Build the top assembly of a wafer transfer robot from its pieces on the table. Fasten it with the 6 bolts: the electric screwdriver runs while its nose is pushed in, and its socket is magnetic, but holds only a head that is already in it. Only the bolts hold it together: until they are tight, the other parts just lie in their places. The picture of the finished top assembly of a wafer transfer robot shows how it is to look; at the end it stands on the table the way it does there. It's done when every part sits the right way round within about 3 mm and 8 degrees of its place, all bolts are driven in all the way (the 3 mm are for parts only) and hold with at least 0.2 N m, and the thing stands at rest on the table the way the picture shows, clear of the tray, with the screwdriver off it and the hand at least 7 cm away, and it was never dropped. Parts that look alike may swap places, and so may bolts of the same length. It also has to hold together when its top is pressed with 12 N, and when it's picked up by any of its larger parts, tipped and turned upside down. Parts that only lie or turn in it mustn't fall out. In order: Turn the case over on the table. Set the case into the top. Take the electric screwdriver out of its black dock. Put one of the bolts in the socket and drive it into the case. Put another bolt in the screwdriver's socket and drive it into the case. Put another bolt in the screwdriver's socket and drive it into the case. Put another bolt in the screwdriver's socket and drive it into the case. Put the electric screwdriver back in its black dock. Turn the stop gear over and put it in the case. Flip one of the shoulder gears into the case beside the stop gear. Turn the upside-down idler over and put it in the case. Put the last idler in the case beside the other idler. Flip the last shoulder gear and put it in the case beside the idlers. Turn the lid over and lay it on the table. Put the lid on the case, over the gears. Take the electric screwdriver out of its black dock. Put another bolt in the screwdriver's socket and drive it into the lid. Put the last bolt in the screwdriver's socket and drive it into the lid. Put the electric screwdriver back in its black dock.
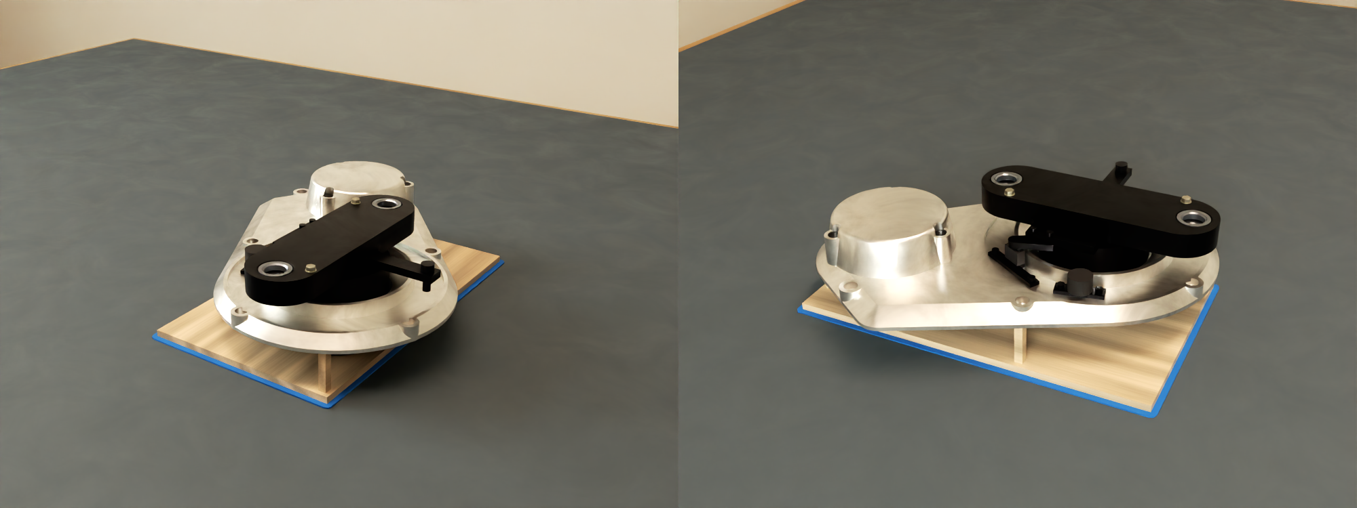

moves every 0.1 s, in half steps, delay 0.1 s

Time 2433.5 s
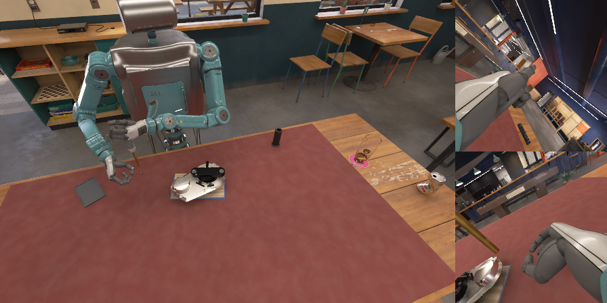C545 R399683394588547494484517403001t518535606i518559608m507544574e317659479 L393618396401486492490514598000t566406580i521459575m505458575e490656466

R488514545505514535500i500501500
R490514543505514535500t500499500e533516541
R492516544507514535500t500499500i499502500
R494514544507512535500
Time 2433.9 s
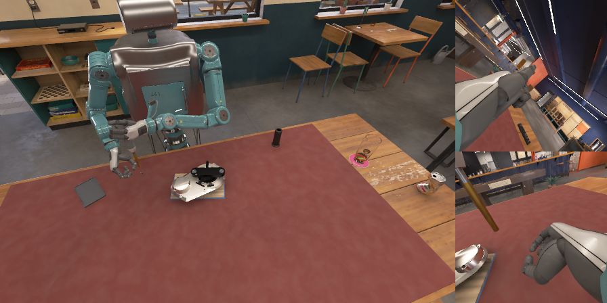C545 R396687403573567488470515406003t518534606i518560608m507544574e325664490 L393618396401486492489514598000t566406580i521459575m505458575e490656466

R494514544507512537500t500499500
R492516544507512537500
R492518542507514535500
R493520540507514535500
